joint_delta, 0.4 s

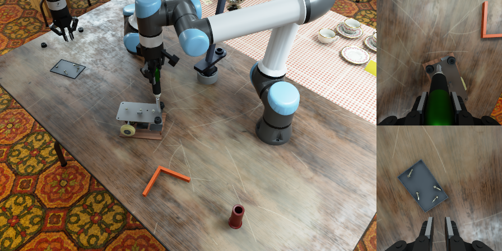R joints -41 -23 131 109 90 -117, 383 -517 951, 0 1 -100, -97 25 0, 16. L joints 33 -4 102 98 90 -41, 369 56 1059, 0 0 -100, 96 27 0, 31. Camera 925 739 1859, -46 -43 -78, -68 73 0

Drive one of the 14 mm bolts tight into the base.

R500500500500501500501 L499499511512499499470
